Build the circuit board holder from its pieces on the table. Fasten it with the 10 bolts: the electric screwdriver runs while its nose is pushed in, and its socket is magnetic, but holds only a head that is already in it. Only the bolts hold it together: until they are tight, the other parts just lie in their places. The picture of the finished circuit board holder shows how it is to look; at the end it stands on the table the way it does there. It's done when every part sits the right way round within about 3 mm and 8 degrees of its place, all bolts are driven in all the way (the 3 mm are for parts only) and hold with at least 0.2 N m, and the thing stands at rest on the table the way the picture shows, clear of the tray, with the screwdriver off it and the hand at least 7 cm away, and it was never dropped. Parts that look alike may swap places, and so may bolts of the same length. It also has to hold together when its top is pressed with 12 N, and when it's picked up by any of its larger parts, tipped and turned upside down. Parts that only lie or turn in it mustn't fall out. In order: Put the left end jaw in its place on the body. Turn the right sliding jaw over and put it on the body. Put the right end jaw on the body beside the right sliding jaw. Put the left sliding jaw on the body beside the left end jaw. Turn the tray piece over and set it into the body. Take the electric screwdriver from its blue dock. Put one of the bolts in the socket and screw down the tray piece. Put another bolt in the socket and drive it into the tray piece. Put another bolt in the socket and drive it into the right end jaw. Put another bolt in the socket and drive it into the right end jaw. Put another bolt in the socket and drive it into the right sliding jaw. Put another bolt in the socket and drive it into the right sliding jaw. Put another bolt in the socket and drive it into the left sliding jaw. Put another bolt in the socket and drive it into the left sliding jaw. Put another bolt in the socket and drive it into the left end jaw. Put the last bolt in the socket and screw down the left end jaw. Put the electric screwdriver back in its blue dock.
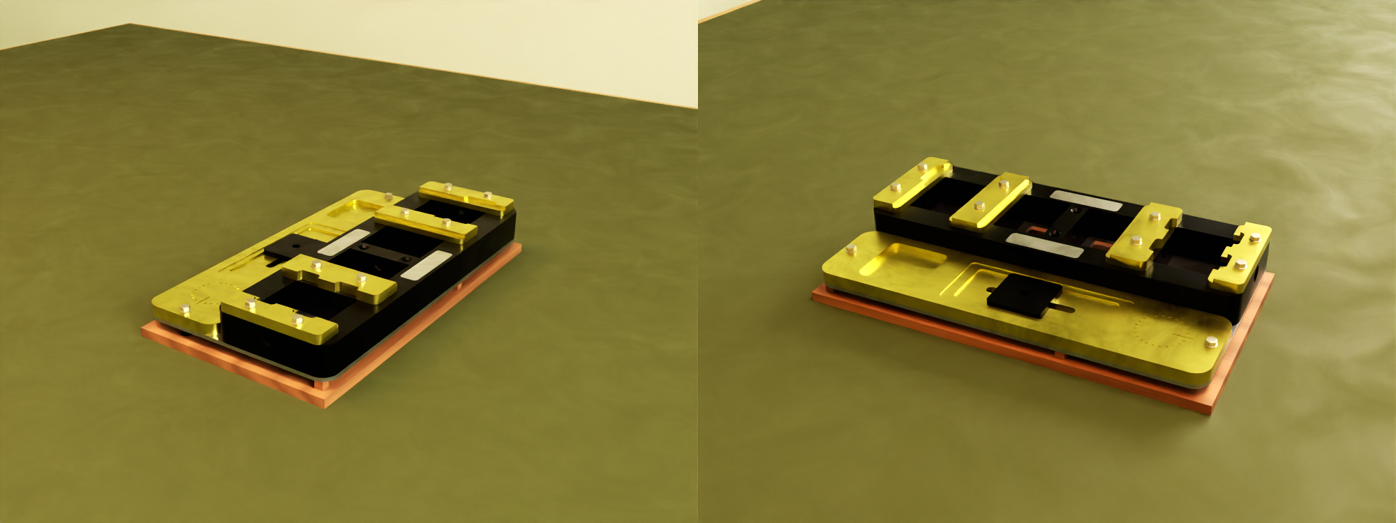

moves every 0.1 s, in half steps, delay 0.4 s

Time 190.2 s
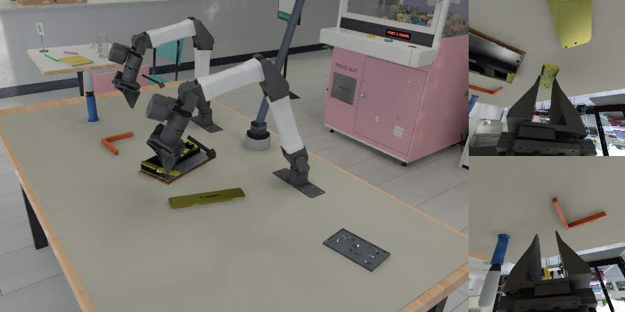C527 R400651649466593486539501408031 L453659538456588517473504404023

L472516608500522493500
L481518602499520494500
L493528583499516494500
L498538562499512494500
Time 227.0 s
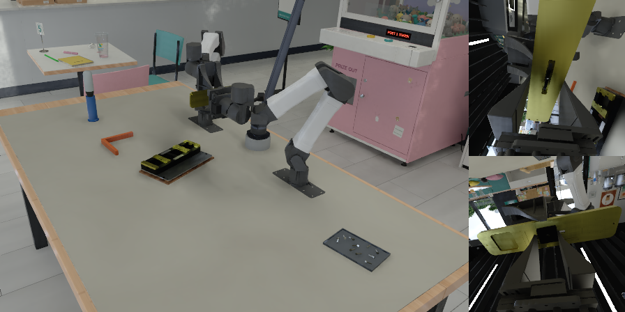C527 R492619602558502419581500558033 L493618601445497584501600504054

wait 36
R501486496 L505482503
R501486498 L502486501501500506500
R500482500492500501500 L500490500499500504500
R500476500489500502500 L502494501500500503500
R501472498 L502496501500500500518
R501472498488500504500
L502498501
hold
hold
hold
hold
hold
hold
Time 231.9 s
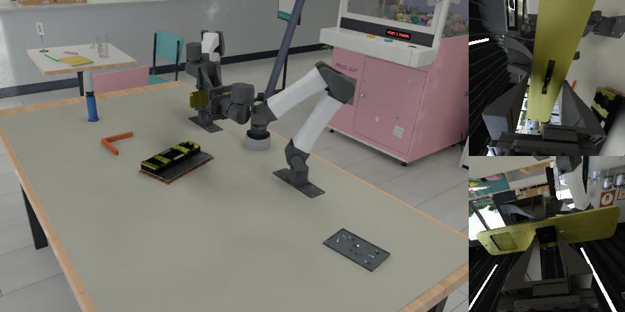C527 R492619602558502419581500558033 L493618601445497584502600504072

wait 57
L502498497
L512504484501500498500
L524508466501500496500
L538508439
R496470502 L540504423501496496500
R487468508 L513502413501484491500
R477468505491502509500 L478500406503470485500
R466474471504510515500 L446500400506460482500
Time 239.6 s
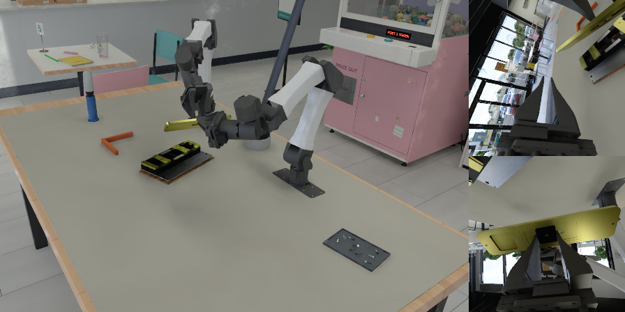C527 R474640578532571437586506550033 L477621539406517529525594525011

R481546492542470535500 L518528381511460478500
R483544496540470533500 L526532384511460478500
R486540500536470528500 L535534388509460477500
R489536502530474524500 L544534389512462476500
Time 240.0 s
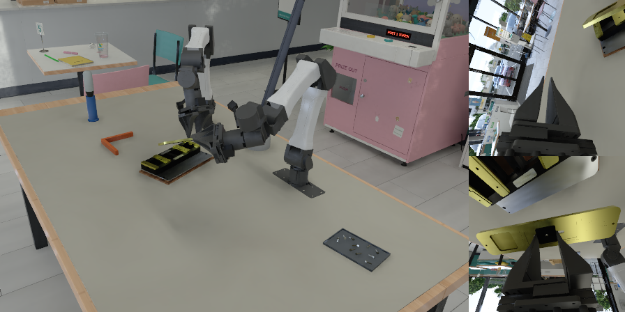C527 R470653575517592465577509563033 L476626517405530504529588537011

R492532501520482517500 L555534392512464476500
R496530499510490510500 L566534397513464478500
R498524496 L574536403513464478500
L580536407515464476500
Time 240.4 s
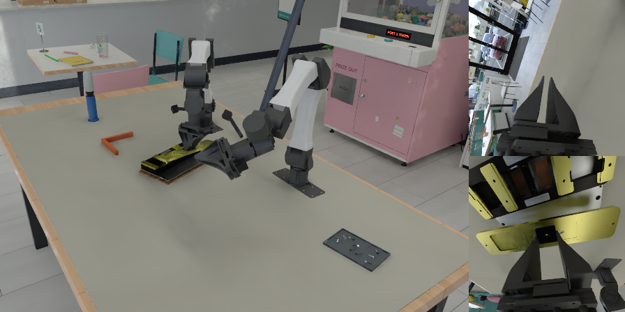C527 R466662576503600494563503578033 L482632497411543483529581551011

L584536413515466476500
L586538421516466477500
L588540428518466478500
L594546437518468478500
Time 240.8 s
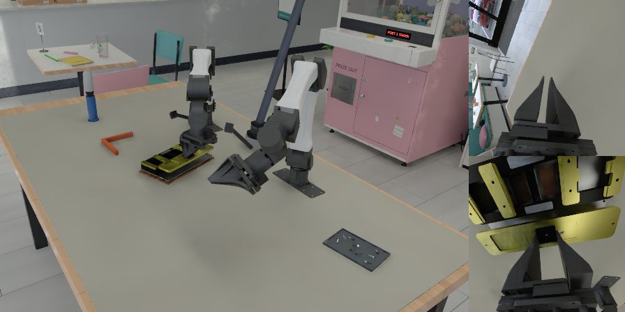C527 R466668576499600500559501581033 L494638478424557468527572564011

L599548443519468477500
L607552449521470478500
L610548455521470478500
L613544462521470481500
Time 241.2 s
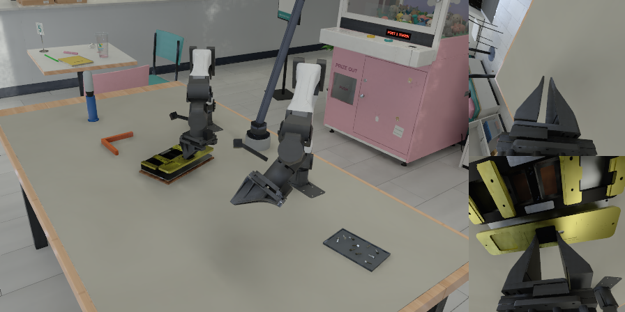C527 R466668576499600500559501581033 L509645465441570460520561577011

L613540472523472482500
L617538480524472480500
L621540488526472481500
L622538498527474482500
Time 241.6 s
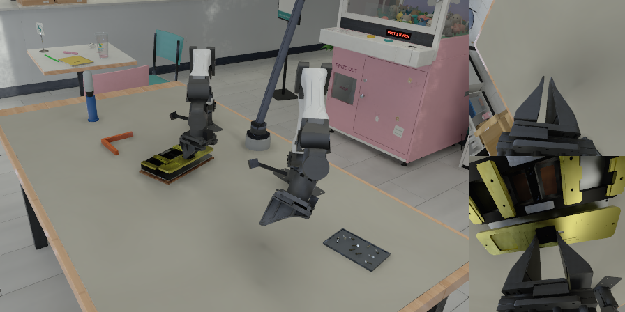C527 R466668576499600500559501581033 L529653456459582459511549587011

L623538506527474482500
L621538512528476485500
L618538520528476485500
L615536528529476486500
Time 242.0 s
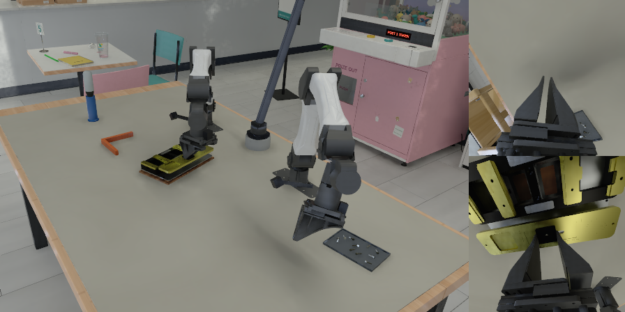C527 R466668576499600500559501581033 L550660452476591466499535594011

L608532535528478488500
L589526534526482491500
L571520531522486493500
L558516526518490496500
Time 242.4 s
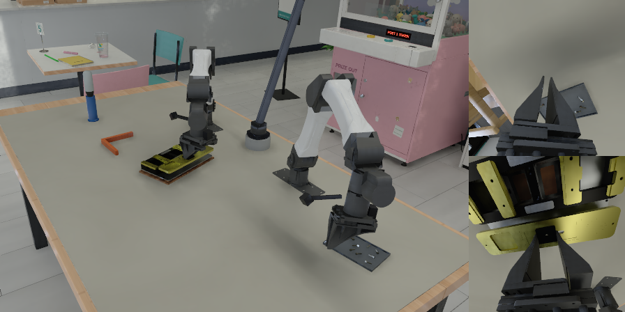C527 R466668576499600500559501581033 L572667455490597479486519597011

L547512521512492496500
L530508514508496499500
hold
L507504500
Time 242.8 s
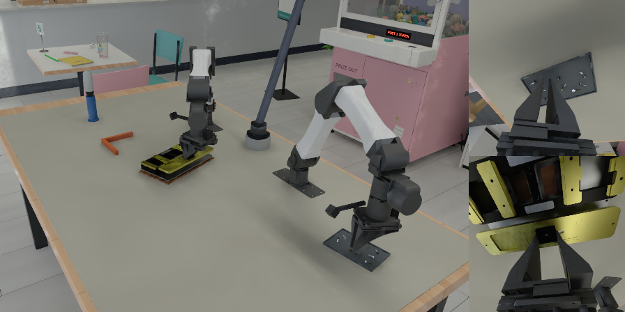C527 R466668576499600500559501581033 L587671461497600493475505597011

hold
hold
hold
hold
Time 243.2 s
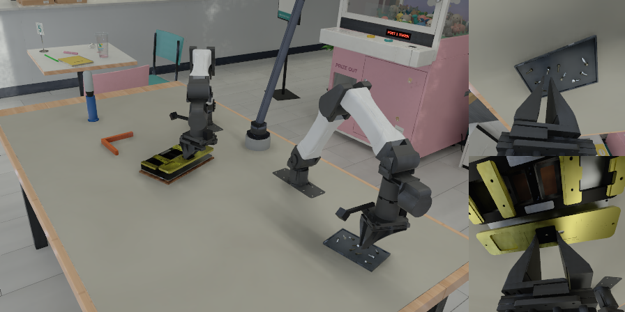C527 R466668576499600500559501581033 L591671463498600497472502596011

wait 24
R495502504500498503500
R489502505497498500500
R489506505496500499500
R490504503496500499500
R487498501
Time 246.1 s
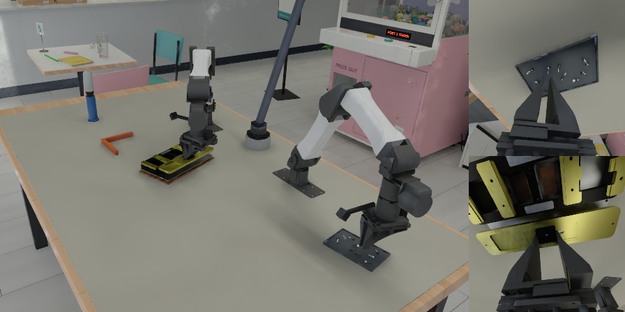C527 R466668576499600500559501581033 L592671463498600497472502596011

R487492498
R490492497
R494496498496500502500
R496504502500500500500
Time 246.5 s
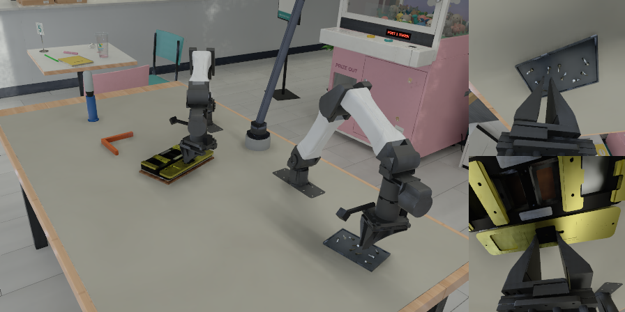C527 R465673578500600502559499581033 L592671463498600497472502596011

R498516506501500498500
R500528510505500496500
R502540514507500493500
R500534514506500495500
R494518508503500500500
R493510507502500501500
R493508507
hold
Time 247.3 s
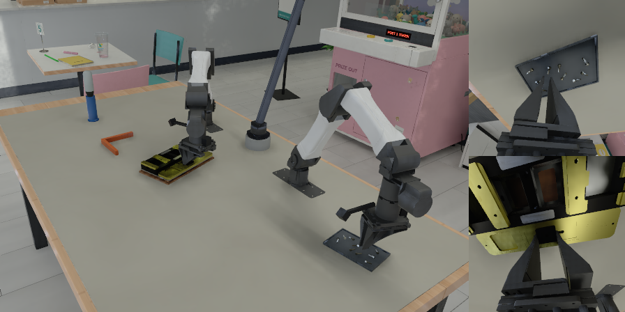C527 R465675577500600501559499581033 L592671463498600497472502596011

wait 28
R494514508
R497524510507500497500
R497530515510500497500
R493522517508500499500
R488518521509500501500
R483516524510502503500
R479516529513502502500
R478516534515504503500
hold
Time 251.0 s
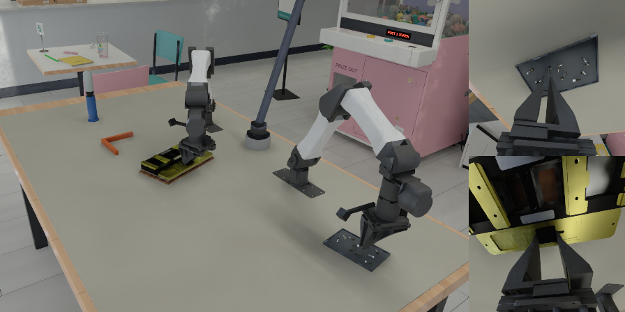C527 R464674578500600500559500581033 L592671463498600497472502596011

R493518520508500499500
R503518510504500498500
R505508506503500502500
R504502505505500506500
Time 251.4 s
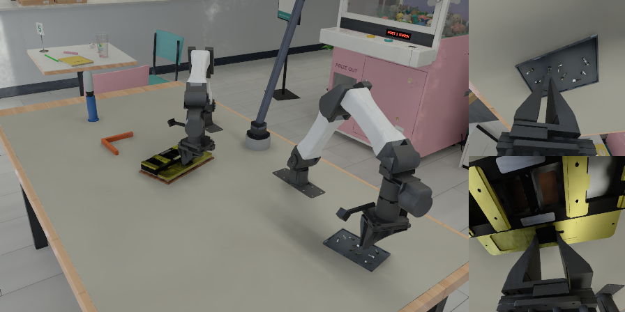C527 R464675578500600501559499581033 L592671463498600497472502596011

R501500506
R500500503
hold
hold
hold
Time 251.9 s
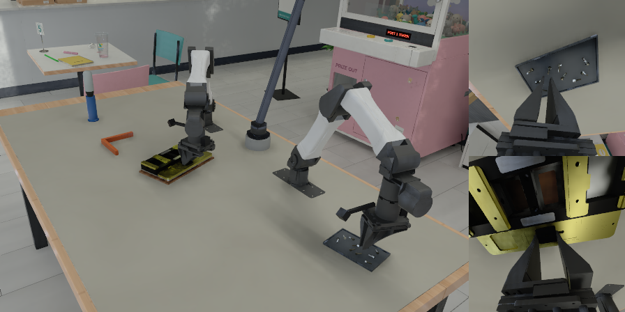C527 R465675578500600500559499581033 L592671463498600497472502596011

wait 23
R500500503502502504515
R500500503502502504511
hold
hold
hold
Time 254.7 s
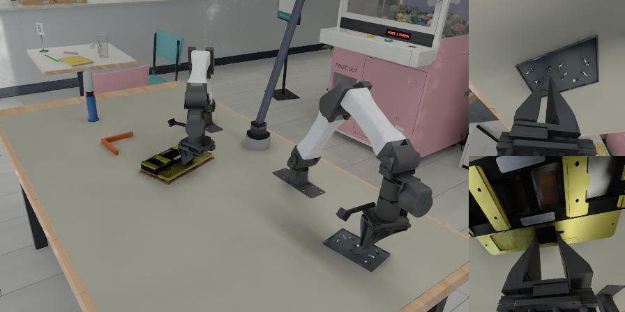C527 R465675578500600500559500581037 L592671463498600497472502596011

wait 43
R500496503
R500478500499500502500
R495454497496502502531
R485430497493506503500
R471418496489514502500
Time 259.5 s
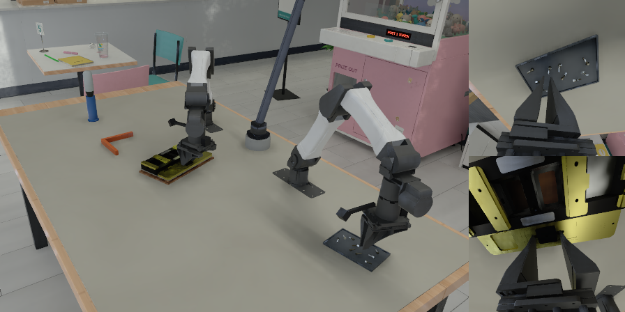C527 R465675578499600501559500581044 L592671463498600497472502596011

R437428499483530500500
R405448506477544501500
R388462516474552501500
R389468525474554501500
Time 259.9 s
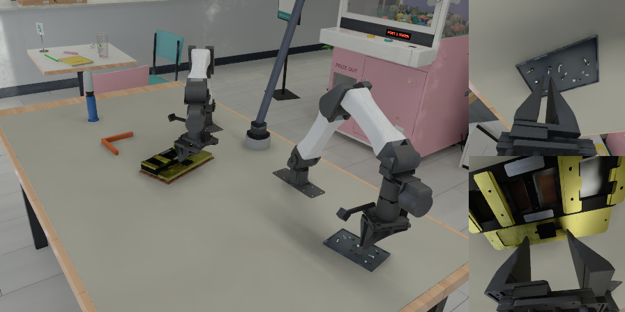C527 R463667578499600500562500579075 L592671463498600497472502596011

R392470531477554501500
R394470535477554501500
R396472544476554503500
R398472550473554503500
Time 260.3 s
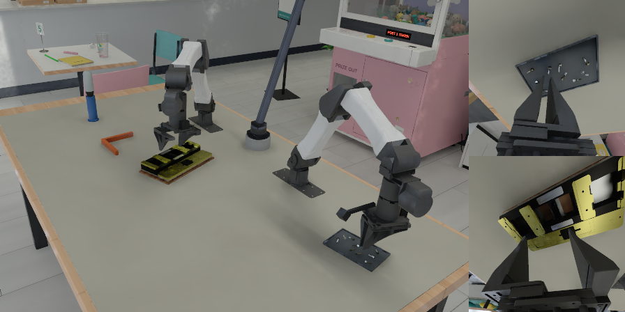C527 R444661580497599487582510556075 L592671463498600497472502596011

R400472559473552503500
R402472565475552504500
R411474570474552506500
R417476571474552506500
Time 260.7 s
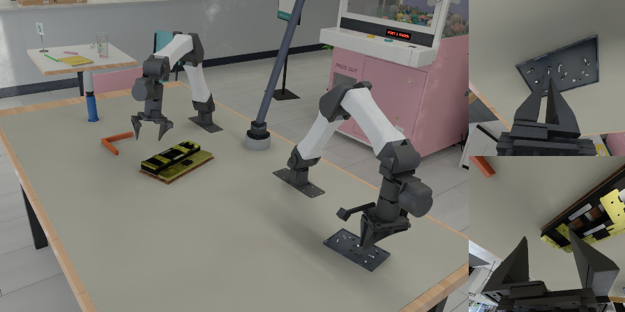C527 R424657587489596476596517524075 L592671463498600497472502596011

R418474577474552506500
R417470583475552507500
R424472590474552509500
R434476590473552510500
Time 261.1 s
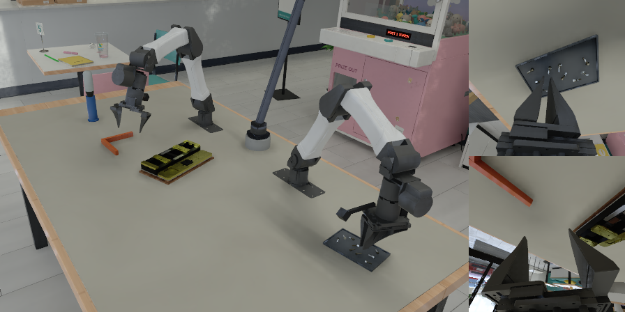C527 R407653600476591467597521488075 L592671463498600497472502596011

R438476594475552511500
R441472593475552511500
R445472598474550513500
R449472603475550514500
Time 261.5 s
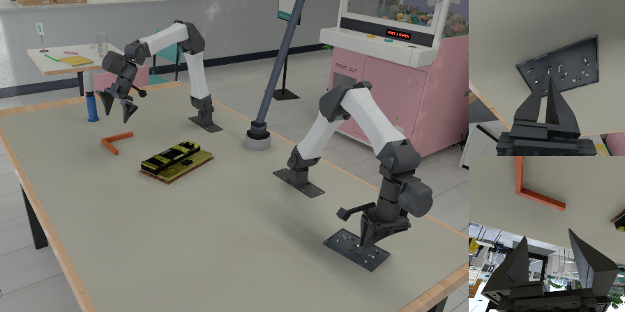C527 R392649616460584465586522454075 L592671463498600497472502596011

R454472610475550514500
R460470611476550517500
R469474616476550517500
R477476616477550518500
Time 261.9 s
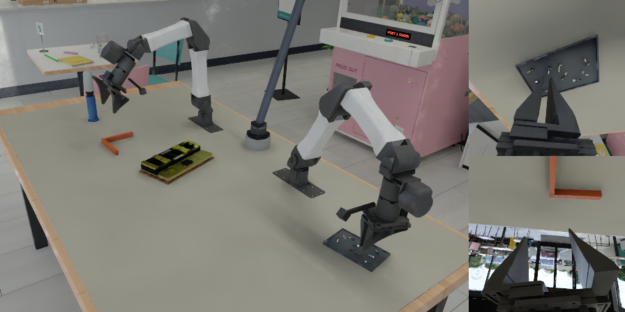C527 R381645634442576469564519426075 L592671463498600497472502596011

R485478617476548520500
R491476616478548521500
R492476615479546522500
R483476603481542521500
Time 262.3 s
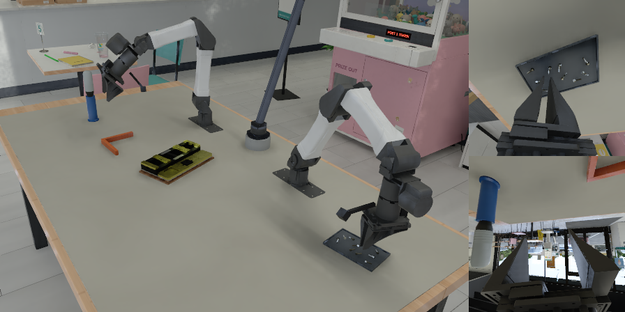C527 R374641655427565480536512407075 L592671463498600497472502596011

R462486574486530517500
R443494543492518511500
R444506519495508507500
R457506509
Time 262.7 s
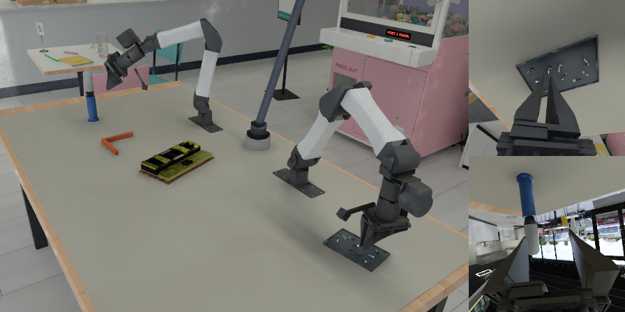C527 R372637676416553496506502400075 L592671463498600497472502596011

R475498504
hold
hold
hold
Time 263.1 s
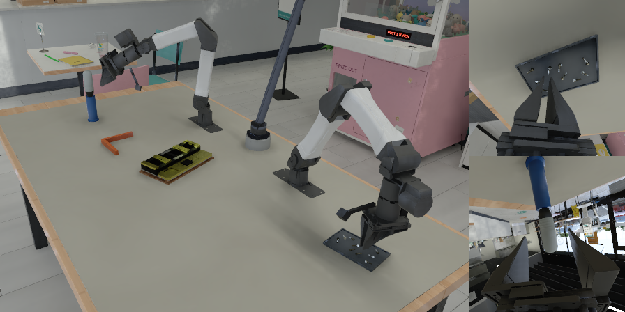C527 R364638681413550501499499400075 L592671463498600497472502596011

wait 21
R489492502
hold
hold
hold
hold
hold
hold
hold
hold
hold
hold
hold
hold
hold
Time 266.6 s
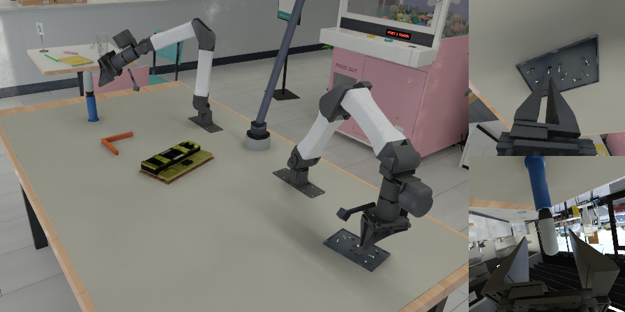C527 R363638681413550501498499400075 L592671462498600497472502596011

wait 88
R482494504500500503500
R473496508503502502500
R457498509
R447500509503502502500
R445500505
R452500505
R462502505502502501500
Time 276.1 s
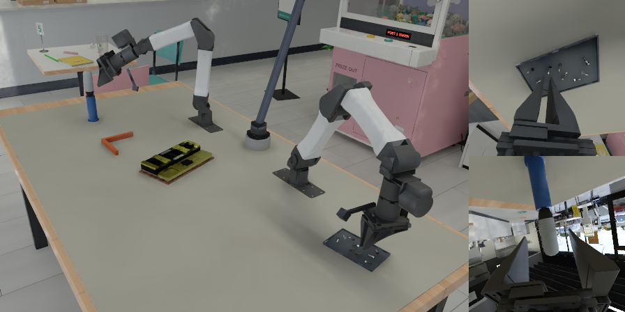C527 R361638682413550502498500400075 L592671462498600497472502596011

R469504505501500498500
R473502508
R475502504
R482502504
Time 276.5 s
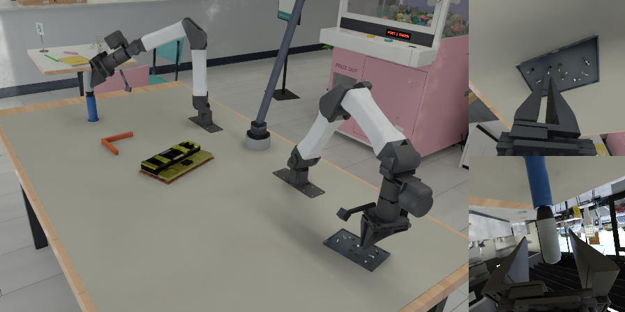C527 R353639682413550502498500400075 L592671462498600497472502596011

hold
R493502503
R495502504503500500473
hold
